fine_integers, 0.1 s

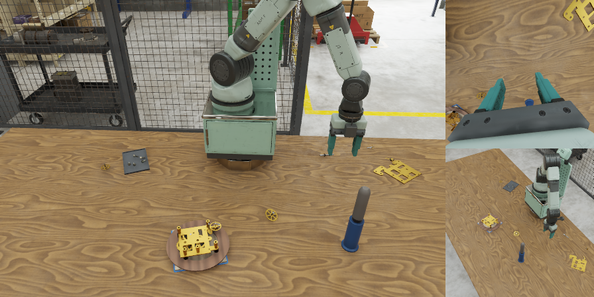R 192 333 176, 0 0 -100, 0 100 0, 64. Camera 1105 63 806, -82 -10 -57, -10 99 -3
19215,33296,17578,26,31407,-64,6400

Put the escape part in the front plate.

15563,36872,16178,11,31402,14,6400
